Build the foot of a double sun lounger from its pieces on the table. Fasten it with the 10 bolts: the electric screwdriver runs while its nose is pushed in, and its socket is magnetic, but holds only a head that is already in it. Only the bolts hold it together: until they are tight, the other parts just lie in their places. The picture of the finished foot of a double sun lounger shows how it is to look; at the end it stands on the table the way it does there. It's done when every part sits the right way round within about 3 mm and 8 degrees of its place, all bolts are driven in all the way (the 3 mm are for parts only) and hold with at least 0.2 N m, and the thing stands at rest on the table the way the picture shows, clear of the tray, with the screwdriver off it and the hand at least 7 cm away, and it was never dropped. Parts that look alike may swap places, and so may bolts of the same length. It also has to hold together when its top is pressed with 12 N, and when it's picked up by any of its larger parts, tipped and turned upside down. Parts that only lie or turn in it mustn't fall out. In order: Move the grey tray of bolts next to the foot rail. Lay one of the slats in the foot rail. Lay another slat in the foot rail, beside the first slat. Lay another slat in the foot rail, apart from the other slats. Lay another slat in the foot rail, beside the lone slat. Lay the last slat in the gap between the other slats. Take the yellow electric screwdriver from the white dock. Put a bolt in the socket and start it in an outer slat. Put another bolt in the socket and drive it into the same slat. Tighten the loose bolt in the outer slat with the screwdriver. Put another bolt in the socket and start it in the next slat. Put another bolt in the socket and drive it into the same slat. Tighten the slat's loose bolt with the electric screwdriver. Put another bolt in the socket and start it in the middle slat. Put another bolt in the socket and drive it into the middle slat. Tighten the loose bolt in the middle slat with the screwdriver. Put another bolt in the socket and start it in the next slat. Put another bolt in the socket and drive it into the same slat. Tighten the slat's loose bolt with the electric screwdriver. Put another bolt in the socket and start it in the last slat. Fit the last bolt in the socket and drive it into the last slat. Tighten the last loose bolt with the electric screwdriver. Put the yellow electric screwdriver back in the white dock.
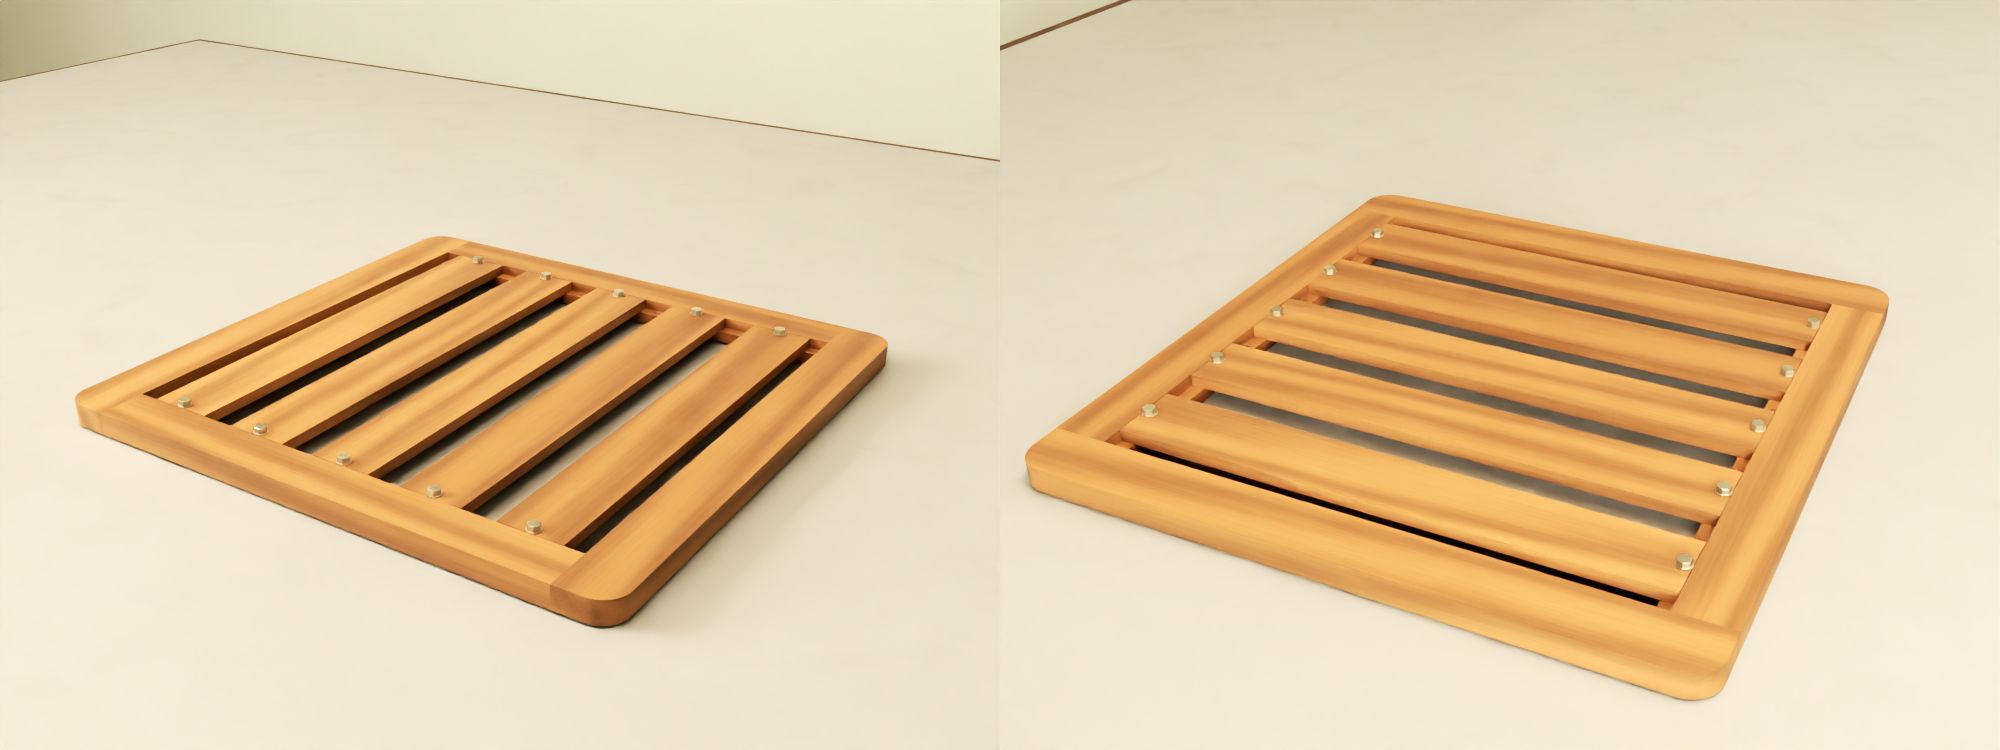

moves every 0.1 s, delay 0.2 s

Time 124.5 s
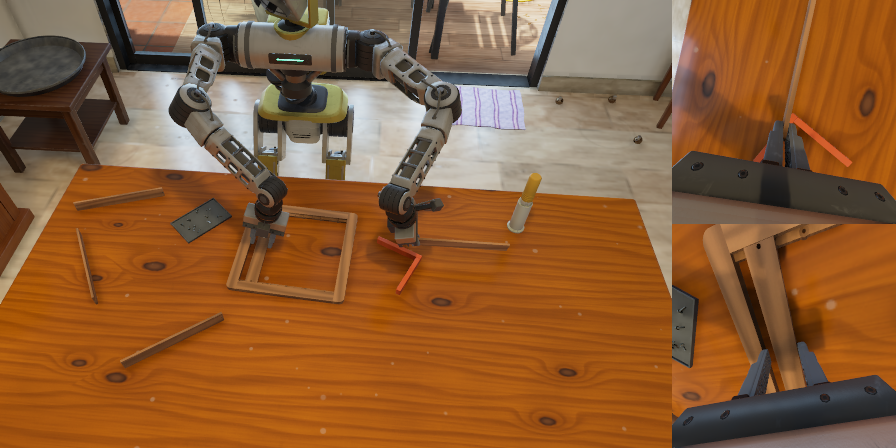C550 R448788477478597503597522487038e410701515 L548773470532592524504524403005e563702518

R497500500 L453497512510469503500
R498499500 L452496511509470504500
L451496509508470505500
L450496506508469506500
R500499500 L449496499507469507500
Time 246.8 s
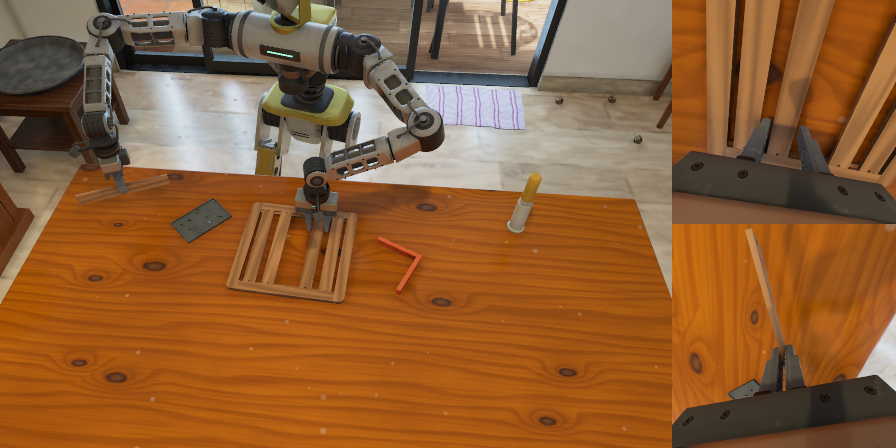C550 R352770510506599485461517591005e340694587 L486785490500600499401500515038e555708503

R546478477486485490500e501498497 L467471505505506508500
R546478478486485490500 L459473506507507511500
R546476480487485490500 L455474507507508513510
R547475480487484489500 L455474508507508513500
R547475480488484488500 L455474508507508513500
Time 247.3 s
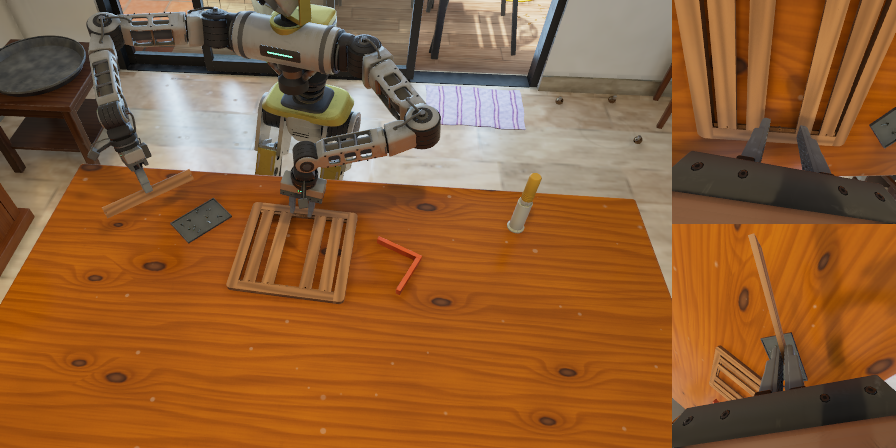C550 R374760500526591467445542572005e341693585 L473771492487599507403486522038e551705501

R544478481489485488500 L455475507506507514500
R539480483491487489500 L454475507506507515500
R529485488494491491500 L454475506505507515500
R518491493496494494500 L455475506505507514500e475501494
R509496497e502499496 L455474505505507514500
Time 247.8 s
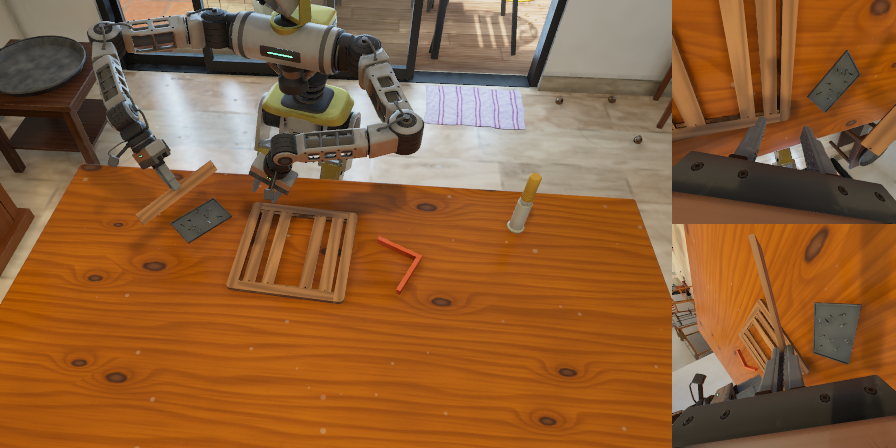C550 R399747489555574461440568543005e343697577 L446755496463590523416457533048e537707496

R503498499499499499500 L455473505504507515500
L458474505503506515500
L463477505503505513500
L473483504502504509500
L482489503502502506500
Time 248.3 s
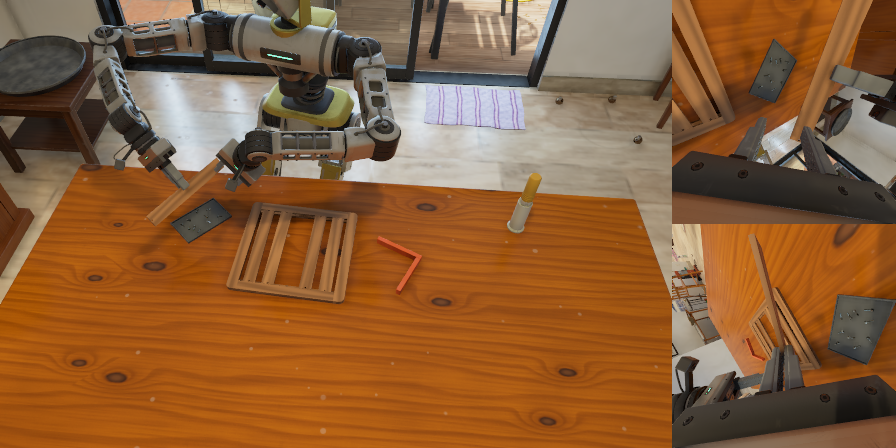C550 R403745488560570461441571538005e344697576 L423742498445576535434435538048e523709494

L491495502501501504500
hold
hold
hold
hold
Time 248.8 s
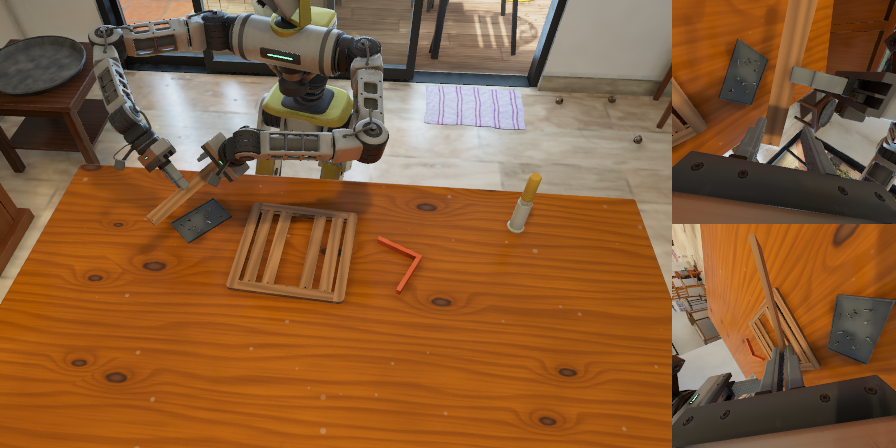C550 R403745488559570461441571539005e344697576 L417738499440571538441429539048e519710494

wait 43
L500501500
L499505501
L498511504
L497515506
L495516507499500500500
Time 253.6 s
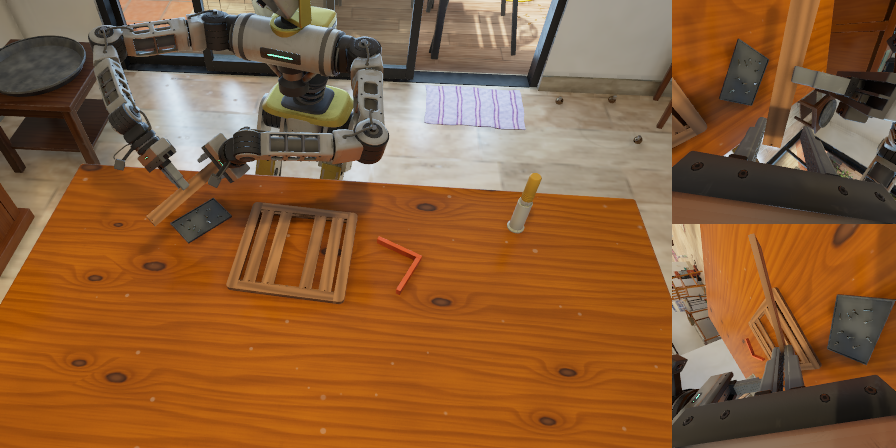C550 R403745488559570461441571539005e344697576 L416739500440571538441429539048e519710494

L493514507
L493511506
L495507504
L497504502
hold
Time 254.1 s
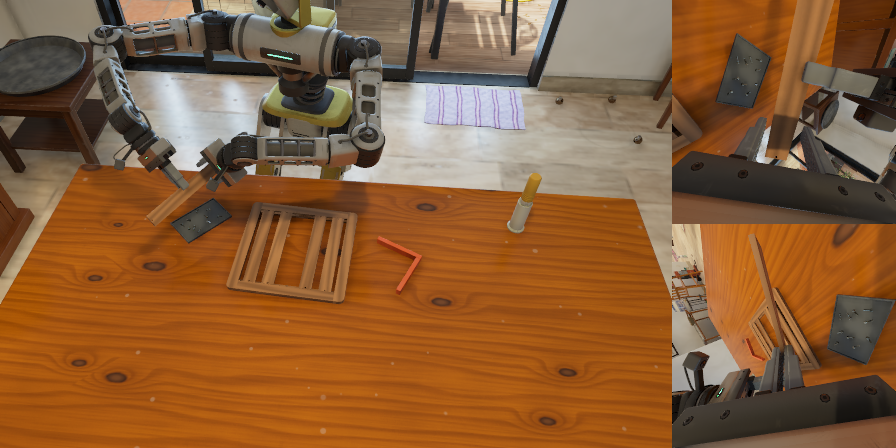C550 R403745488559570461441571539005e344697576 L413746503441571538441429540048e517714494

hold
L500500500500499500460
L500500500500500500460
L500500500500500500463
hold
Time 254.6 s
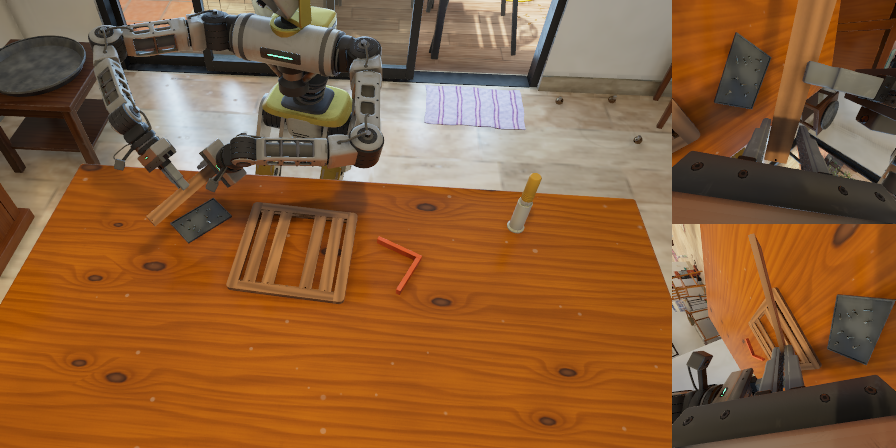C550 R403745488559570461441571539005e344697576 L413747503440571538441430539031e517714494

hold
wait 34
R500500500500500500531
hold
hold
hold
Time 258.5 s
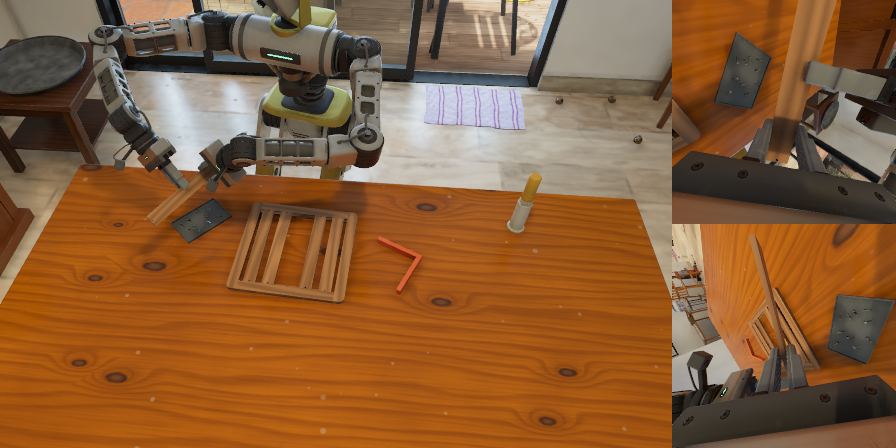C550 R403745488559570461441571539025e344697576 L413747503440571538441430539031e517714494

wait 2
R499499501
R497496502
R493491505 L503501499500500499500
R488485508 L508504498499499498500
R484485513502500502500 L516508497497497495500
R485493519505500507500 L526514495494494492500
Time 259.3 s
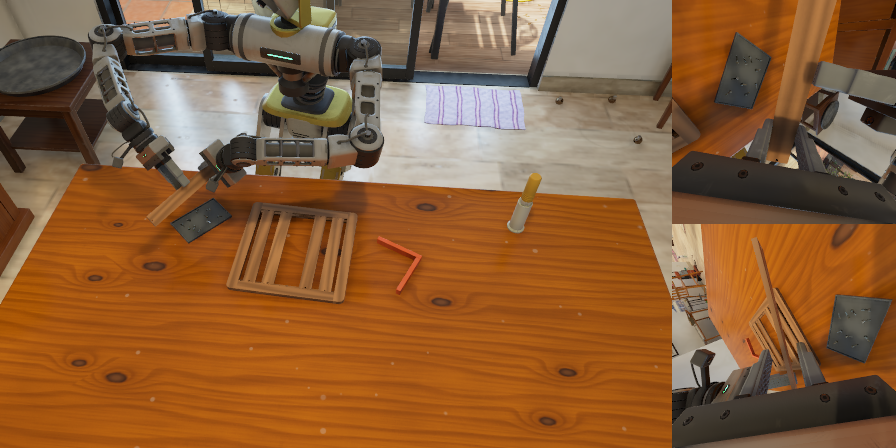C550 R401743489559570461441571539036e343696577 L413747503441571538441430539031e517714494

R488507525508500512500 L535519492493492489500
R492521530512500518500 L541522491493492486500
R495531534515500522500 L545523490493491485500
R496536537516500524500 L546524491493491484500
R496537537516500525500 L546524492493491484500e521488503
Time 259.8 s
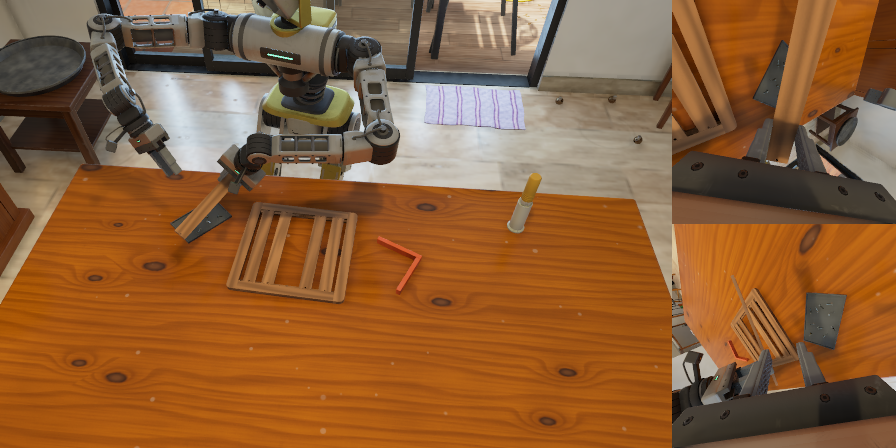C550 R394743500546583470431556546036e342692583 L428755500450583524426444538031e528711494

R495534535516499524500 L545523493494491484500
R496527529513500520500e510490479 L545522492495491484500
R497518520509500513500 L546522492496491484500
R499509512505500507500 L545522493496491484500
R500504505503500503500 L543523494496491484500
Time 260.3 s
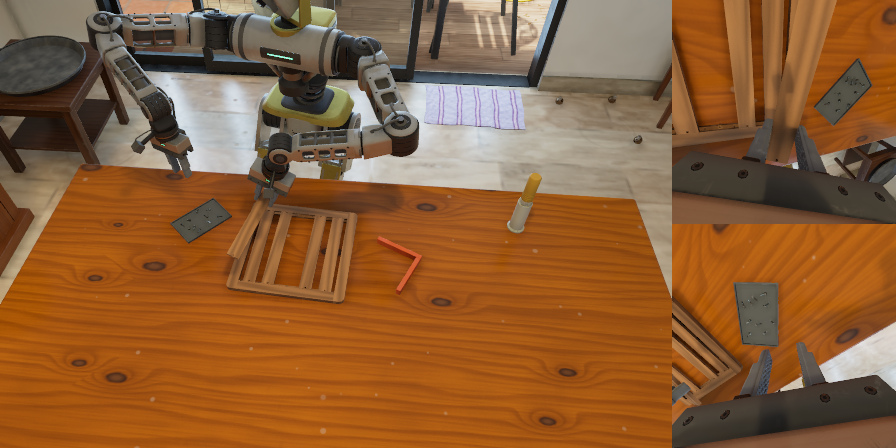C550 R392761518507600495417508555036e345687575 L452768496473596508408472528031e539706496

R500501501 L536524494497492486500
L526523495498495490500
R500500500 L516519497499497494500
L507513499
L502508499
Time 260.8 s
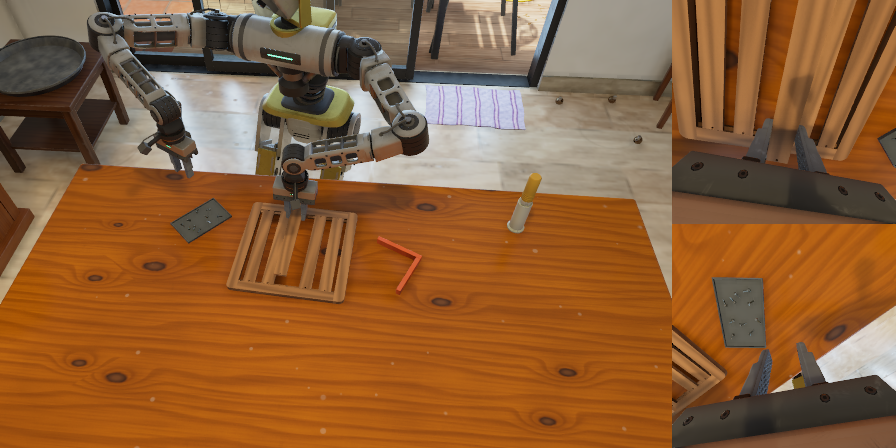C550 R392764521500600500417500555036e347686573 L473780493497600500401497515031e544708498

L500503500500500500500
hold
hold
hold
hold
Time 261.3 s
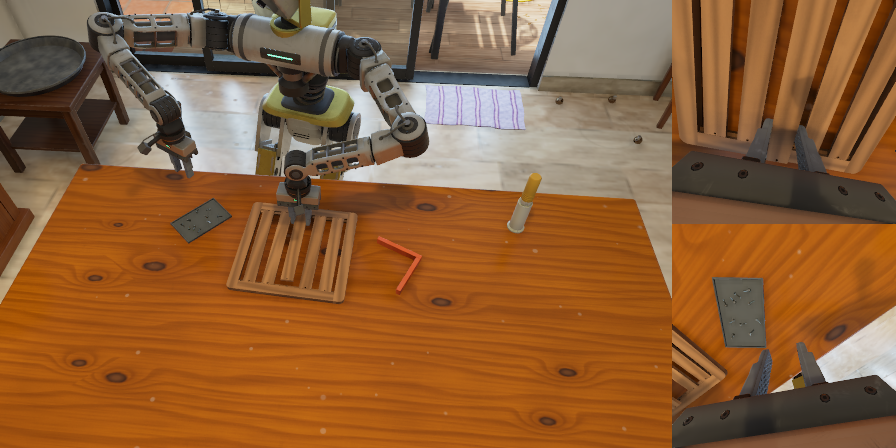C550 R392764521500600500417500555036e347686573 L475784493500600500401500514031e544709498

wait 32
L500502499
L500504498
L500508497
L500510496500501500500
L499509497
L499506497
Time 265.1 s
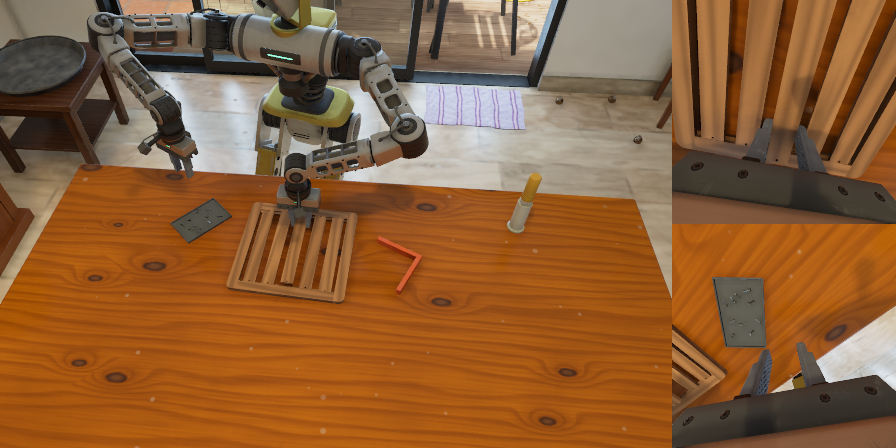C550 R392764521500600500417500555036e347686573 L475787492500600500401500514031e544711498

L499505499
L500505500
L500505501
L500503502
hold
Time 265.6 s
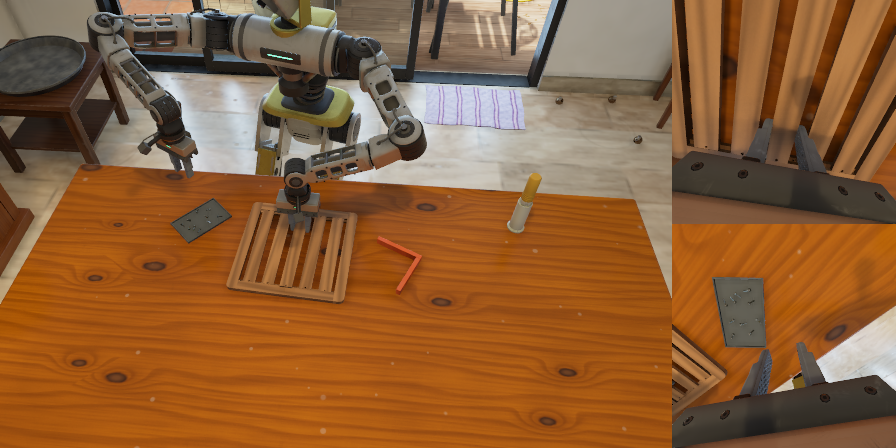C550 R392764521500600500417500555036e347686573 L474789491500600499401500515031e543712498

L500500502
L501500502
L501501502
hold
L500502502e498497499
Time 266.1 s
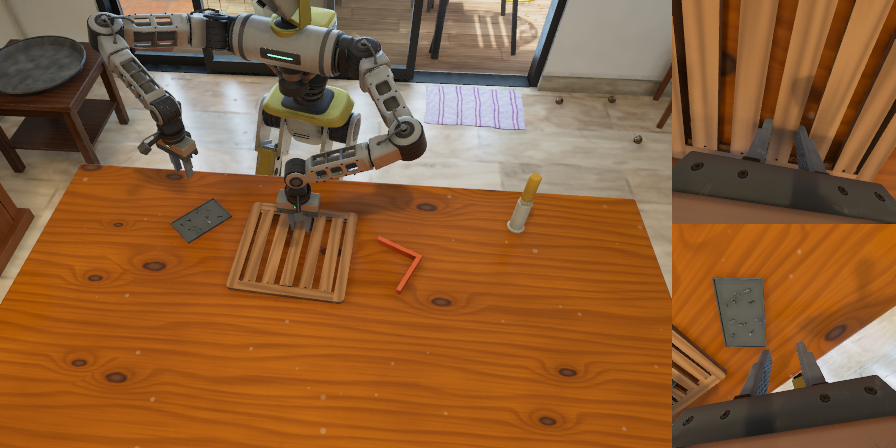C550 R392764521500600500417500555036e347686573 L474790492500600499401500515031e543712498

L500502501
L500502501
hold
L500502500
hold
hold
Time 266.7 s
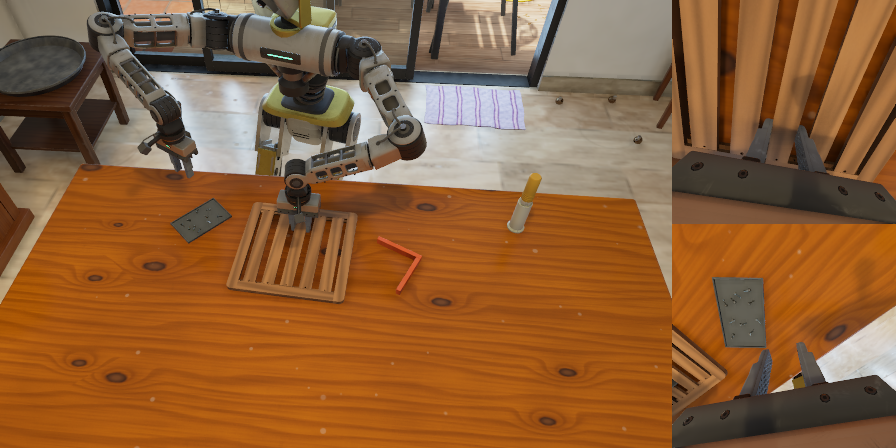C550 R392764521500600500417500555036e347686573 L475790492500600500401500515031e543711498

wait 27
L500501500
L500499500
L500498500
hold
L500499501
hold
L500500501
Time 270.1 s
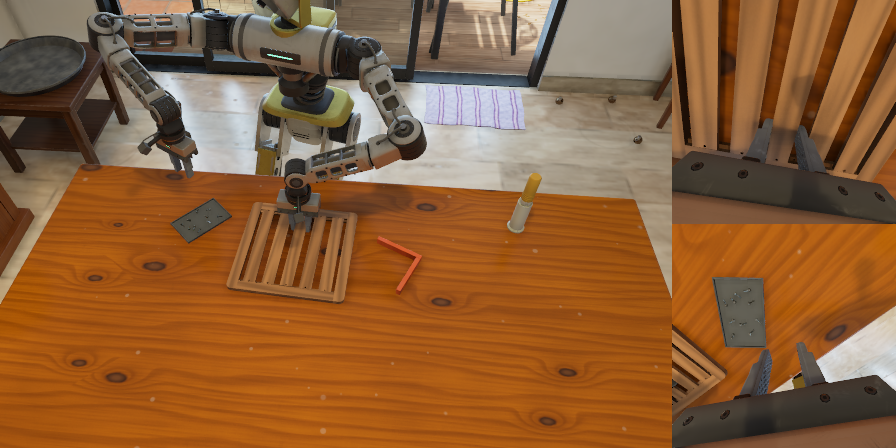C550 R392764521500600500417500555036e347686573 L474790492500600500401500515031e543711498

L500501501
L500502501
hold
L500502501
hold
L501501501
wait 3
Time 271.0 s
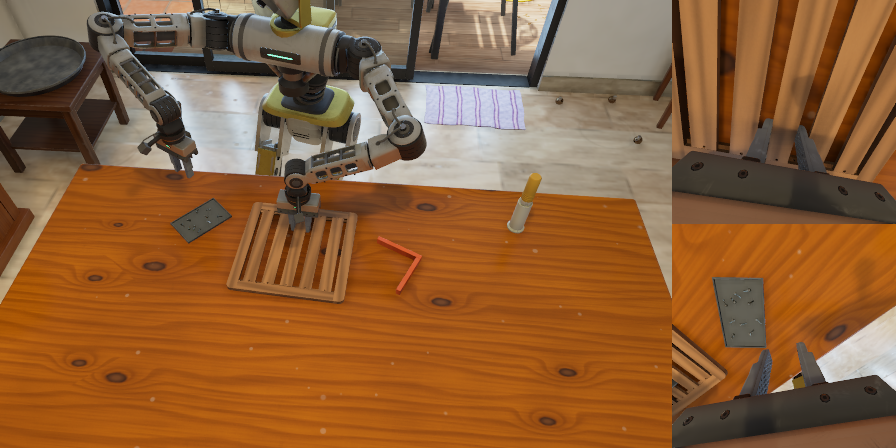C550 R392764521500600500417500555036e347686573 L474790492500600500401500515031e543711498

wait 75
L500501500500500500514
L500500500500500500507
hold
L500499500
L500498500
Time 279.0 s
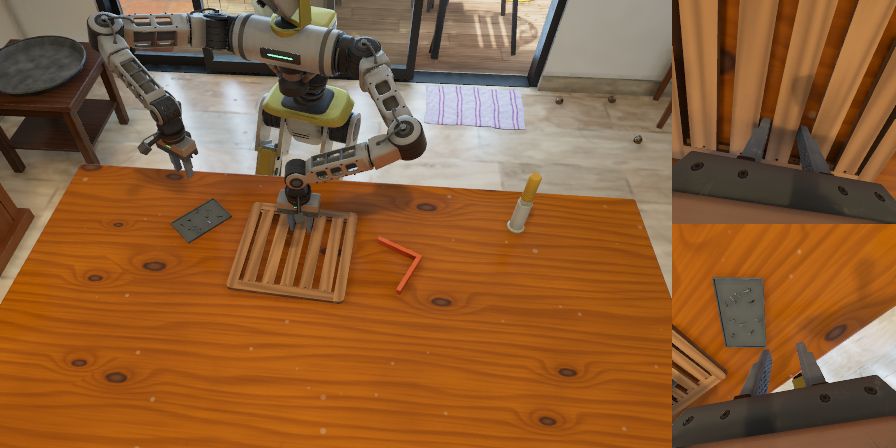C550 R392764521500600500417500555036e347686573 L474790492500600500401500515038e543711498

L500497500
L500492500
L501484500
L504477500500497500500
L510474500500491500500
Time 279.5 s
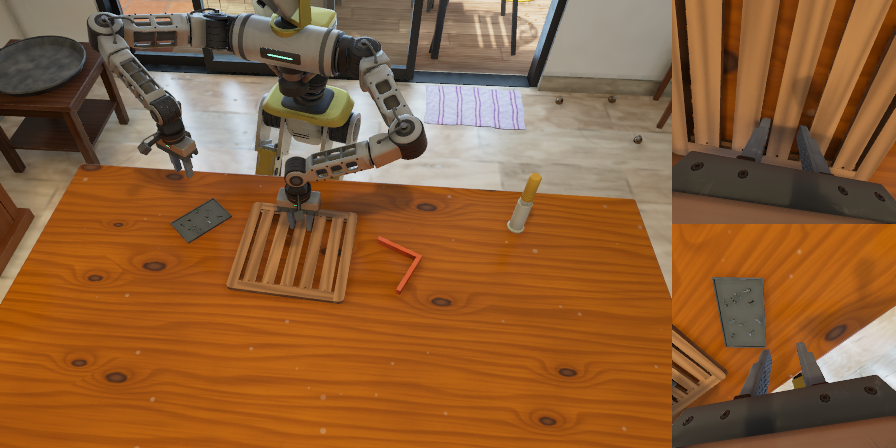C550 R392764521500600500417500555036e347686573 L475788492500600500401500515038e543711498

L518476501500484500500
L526481501500477499500
L531485501500472499522
L535489502500469500500
L537491502500468500500
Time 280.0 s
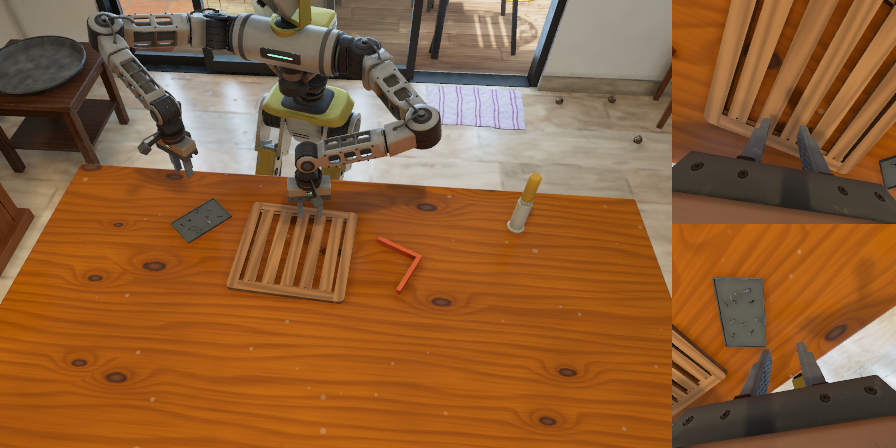C550 R392764521500600500417500555036e347686573 L484776492500600500401500487043e552705501

L538490501500467500500
L538489500500467500500
L538490500500467500500
L537490500500468499500
L536490501500468499500
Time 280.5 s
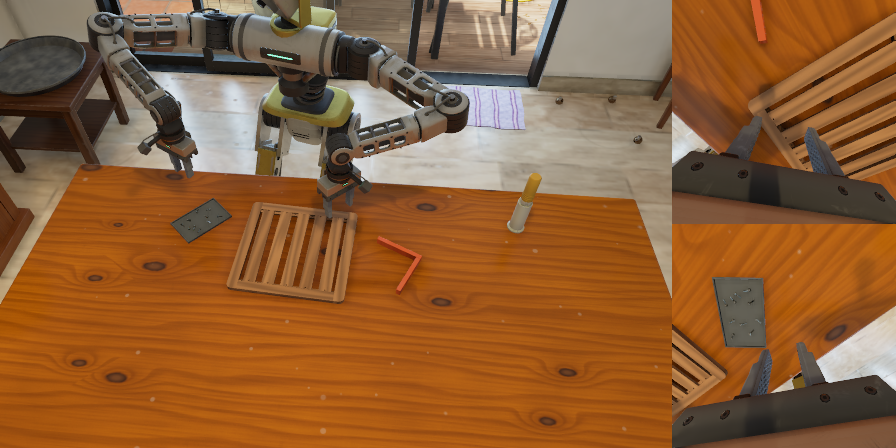C550 R392764521500600500417500555036e347686573 L503770493499600499426499433060e570703514

L536490501500467500500
L537490500500467500500
L538489500500468500500
L538489501500468500500
L538489501500467499500
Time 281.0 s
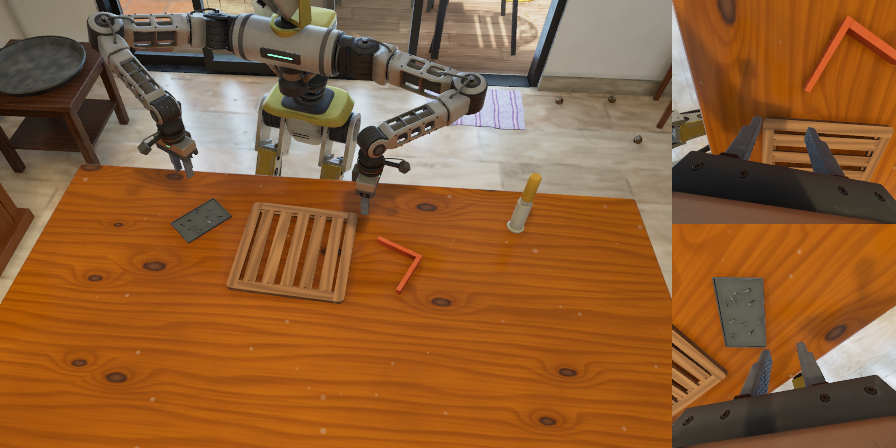C550 R392764521500600500417500555036e347686573 L525764494500600499483499401060e585702534

L537490500501467499500
L536490500500468500500
L534489500500469500500e507504525
L535488500500469500500
L536488500500468500500
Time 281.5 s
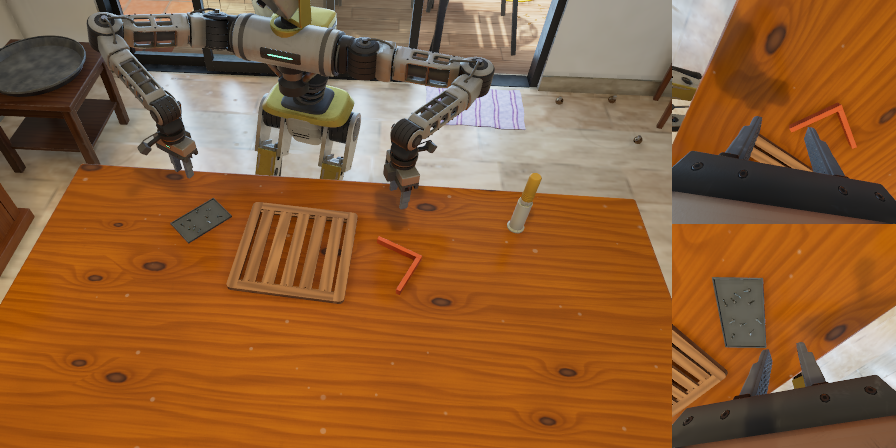C550 R392764521500600500417500555036e347686573 L543759494500600499537500407060e590702547

L537488500500467499500
L537489500500467499500e502504517
Re500497499 L537490500500468500500
L538490502500468500500e501504515
L537490502500468499500
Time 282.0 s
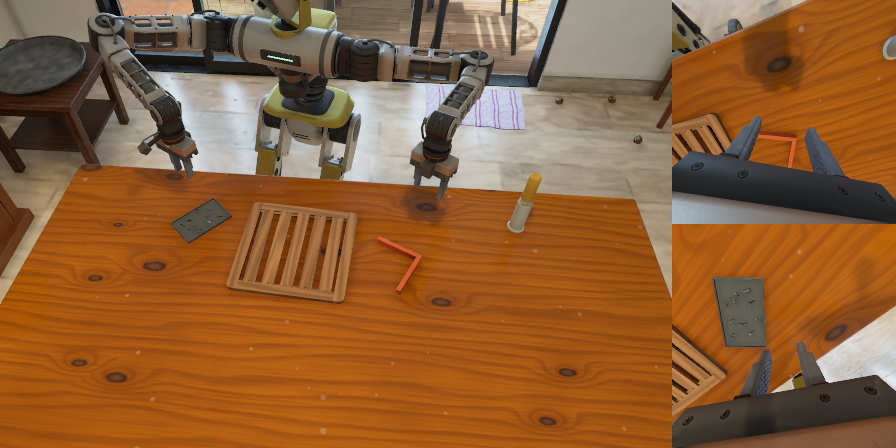C550 R392764521500600500417500555036e347687573 L563753494500600500583500444060e592703559

L536490501500467499500
L536489499500467500500
L537490500500468500500e500502504
L538490500500468500500
L537489501500467499500
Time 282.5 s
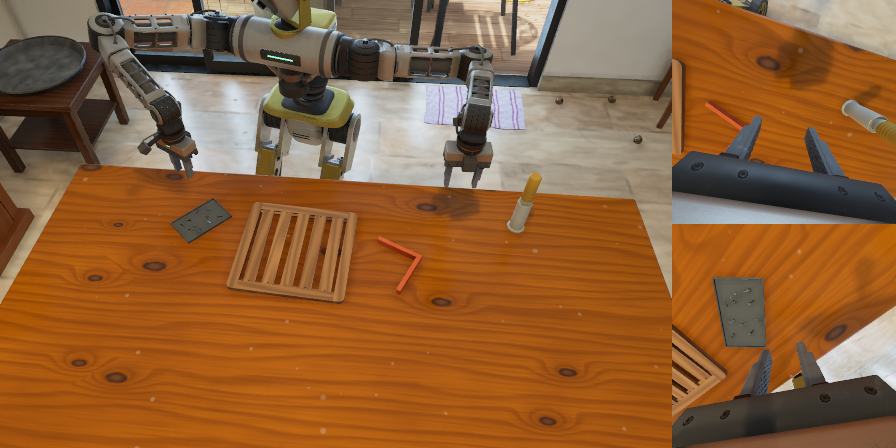C550 R392764521500600500417500555036e347687573 L584746495500600500600500508060e593704565

L537489502500467499500
L537489501500468500500
L538489500500468500500
L536490500500469499500
L536490501500469499500
